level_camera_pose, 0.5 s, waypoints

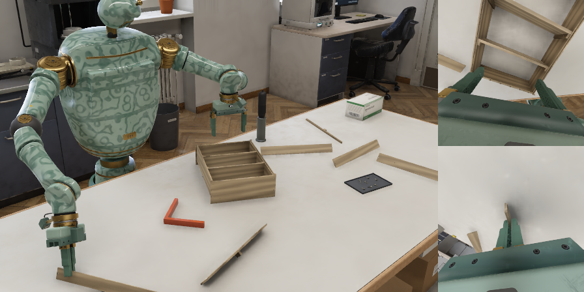R -402 809 984, 11 87 -48, 30 44 85, 4. L 34 668 1624, 0 100 0, -94 0 -35, 110. Base. Camera 834, 0 41 91, 100 0 0
R400702496511587452530544585004 L508667656500600500406500465110 B500500500

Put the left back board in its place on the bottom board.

R400691499512588454530541586000 L502665647501599485403497476093
